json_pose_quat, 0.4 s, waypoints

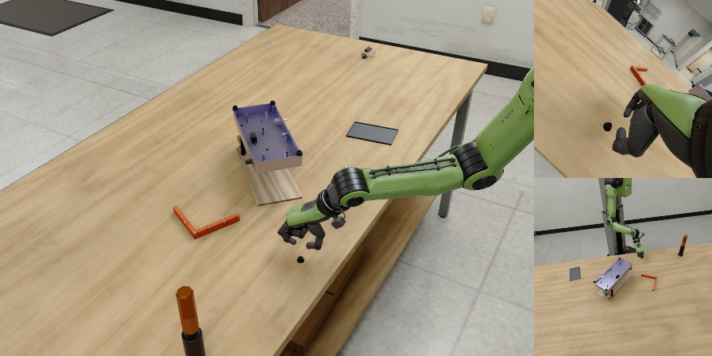R 509 -370 29, 0 -2 -100, 82 -57 1, 13, tips 18 28 107, 18 67 108, 6 44 74, -10 41 66. Base. Camera 782 578 937, -16 -80 -58, -97 23 -4
{"arm": {"position": [0.509, -0.370, 0.029], "rotation": [0.007, 0.886, 0.463, -0.004], "gripper": 0.013, "thumb": [0.018, 0.028, 0.107], "index": [0.018, 0.067, 0.108], "middle": [0.006, 0.044, 0.074], "ring": [-0.010, 0.041, 0.066]}, "base": [0.000, 0.000, 0.000]}

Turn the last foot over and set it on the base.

{"arm": {"position": [0.516, -0.358, 0.001], "rotation": [-0.001, 0.874, 0.485, -0.001], "thumb": [0.018, 0.027, 0.107]}}
